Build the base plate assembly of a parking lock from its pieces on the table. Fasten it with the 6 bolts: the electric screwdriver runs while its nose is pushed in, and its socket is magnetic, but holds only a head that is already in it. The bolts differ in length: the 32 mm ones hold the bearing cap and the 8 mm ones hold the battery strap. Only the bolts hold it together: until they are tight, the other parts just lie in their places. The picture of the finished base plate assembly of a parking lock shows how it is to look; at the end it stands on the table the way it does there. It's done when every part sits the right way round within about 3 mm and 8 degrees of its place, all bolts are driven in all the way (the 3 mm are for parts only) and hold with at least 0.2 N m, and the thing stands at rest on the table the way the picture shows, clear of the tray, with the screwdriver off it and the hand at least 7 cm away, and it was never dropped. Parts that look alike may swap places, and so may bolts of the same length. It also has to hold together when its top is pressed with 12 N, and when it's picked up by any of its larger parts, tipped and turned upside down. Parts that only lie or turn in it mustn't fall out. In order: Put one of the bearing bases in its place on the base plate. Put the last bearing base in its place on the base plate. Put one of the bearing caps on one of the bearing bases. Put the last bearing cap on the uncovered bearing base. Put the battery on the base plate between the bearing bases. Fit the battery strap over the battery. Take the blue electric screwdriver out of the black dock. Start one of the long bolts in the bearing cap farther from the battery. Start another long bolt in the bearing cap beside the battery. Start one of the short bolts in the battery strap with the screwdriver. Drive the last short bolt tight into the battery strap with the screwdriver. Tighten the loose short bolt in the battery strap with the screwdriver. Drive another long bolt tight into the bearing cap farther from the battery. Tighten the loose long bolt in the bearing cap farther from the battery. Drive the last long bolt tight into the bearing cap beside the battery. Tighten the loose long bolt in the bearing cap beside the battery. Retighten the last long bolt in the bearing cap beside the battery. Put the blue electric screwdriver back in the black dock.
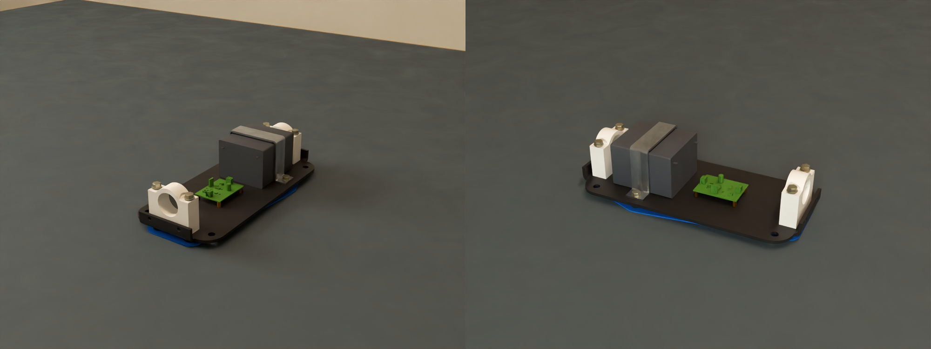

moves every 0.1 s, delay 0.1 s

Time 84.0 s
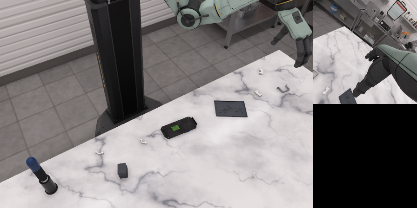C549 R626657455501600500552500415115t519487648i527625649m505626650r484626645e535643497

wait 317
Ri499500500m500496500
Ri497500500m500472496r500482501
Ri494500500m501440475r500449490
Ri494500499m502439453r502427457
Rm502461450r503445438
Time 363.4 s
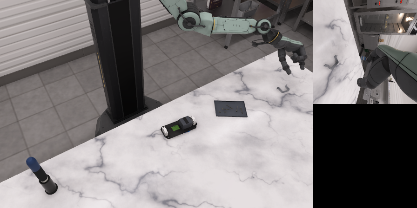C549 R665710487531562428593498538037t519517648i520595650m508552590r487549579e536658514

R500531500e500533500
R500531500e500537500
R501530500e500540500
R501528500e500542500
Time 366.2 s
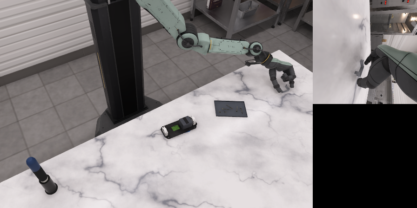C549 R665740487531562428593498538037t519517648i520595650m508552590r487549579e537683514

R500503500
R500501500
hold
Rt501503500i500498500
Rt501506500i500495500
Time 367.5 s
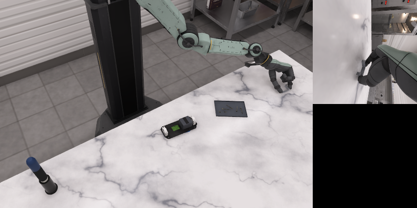C549 R665742487531562428593498538023t519526648i520585650m508552586r487549576e537682514

Ri501488498m500500496r500500497
Rm500500496r500500497
Rm500500496r500501497
Rm500500496r500501497
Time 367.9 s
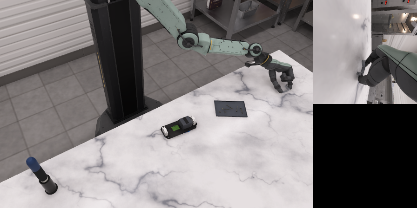C549 R665742487531562428593498538023t519527649i520585650m508552581r487549573e537682514

Rm500500497r500501497
Rm500501497r500501497
hold
Rr500501498
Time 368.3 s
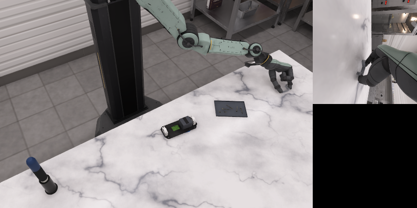C549 R665742487531562428593498538023t519527649i520585650m508553577r487551569e537682514

R497496500500499500500m500501499
R494489501
R491484501500496500500
R489482500500492500500
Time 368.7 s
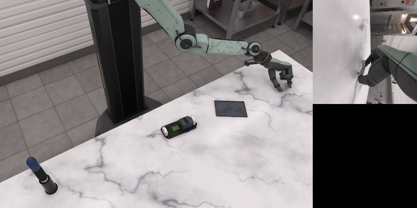C549 R663738487532562428592498539024t520527649i520585650m508554575r487551567e535684514

R487483499500489500500
R486485499500487500500
R485487500500487500500
R484489500500486500500
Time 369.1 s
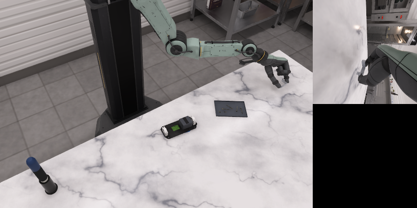C549 R658731488544562435584498555024t520527649i520585650m508554575r487551567e525690511

R483491500500485500500
R482493500500485500500
R482494499500484501500
R482495499501483501500
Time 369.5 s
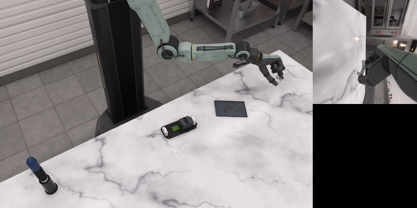C549 R651727489558562446569498572024t520527649i520585650m508554575r487551567e515695508

R482496499501482500500
R482498499500482500500
R483498499500482500500
R483498499501482500500
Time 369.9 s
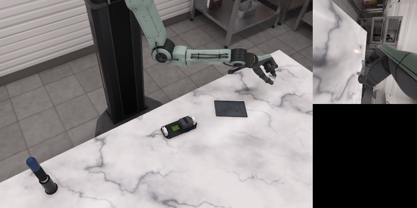C549 R643726489570561464547498588023t520527649i520585650m508554575r487551567e510697505

R483499499501482501500
R483500499500482501500
R483500499500482501500
R482500499500483501500
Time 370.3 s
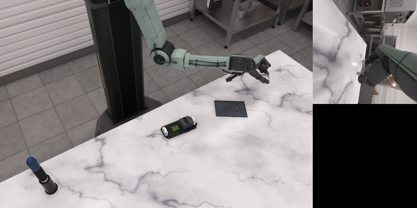C549 R636725490577561484522498598023t520527649i520585650m508554575r487551567e509697501

R483501499500483501500
R483503499501482501500
R483503499501482501500
R482503499500482501500
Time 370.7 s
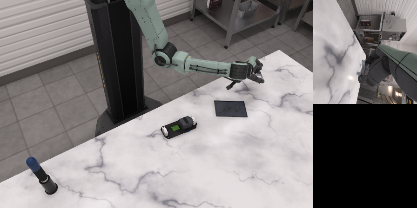C549 R628725491579561505495498600023t520527649i520585650m508554575r487551567e511695497

R481505500500482501500
R481506499500482501500
R481508499500482501500
R481511499500482502500
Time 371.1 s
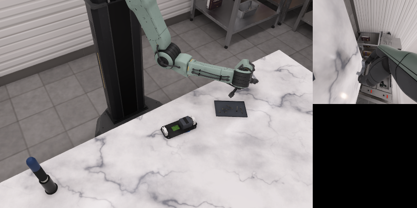C549 R620727492575561526469498595023t520527649i520585650m508554575r487551567e514693492

R482515500500483502500
R484520501500485501500
R487521501500490501500
R492517500500495501500
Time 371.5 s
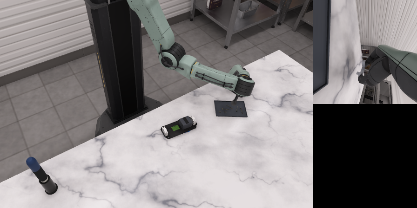C549 R612735493567561543447498585023t520527649i520585650m508554575r487551567e518690488

R496511499
R498505499499500501500
R499501500
hold
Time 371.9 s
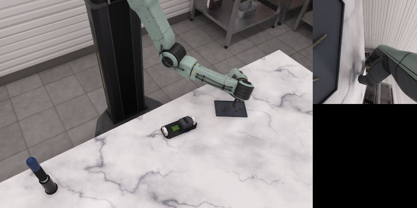C549 R610738493565561544445498584023t520527649i520585650m508554575r487551567e519689487

hold
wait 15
R501502500500501500500
R501506501
R500508501500501500500
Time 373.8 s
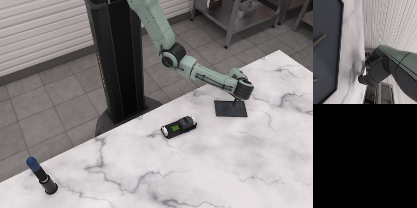C549 R611739493566562543446498584023t520527649i520585650m508554575r487551567e519689488

R500506500
R500503500
hold
hold
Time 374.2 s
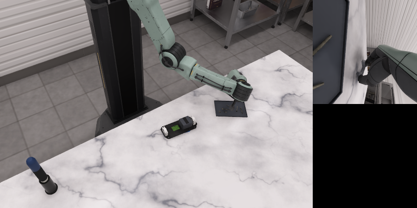C549 R611741493566562543447498585023t520527649i520585650m508554575r487551567e519690488

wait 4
Rt500506499i501494499
Rt500501500i500500501
Rt500499500i500501500
hold
Rt500499500i500500499
Rt500499500i500501500
Rt500495500i500505500m500500501r500500501
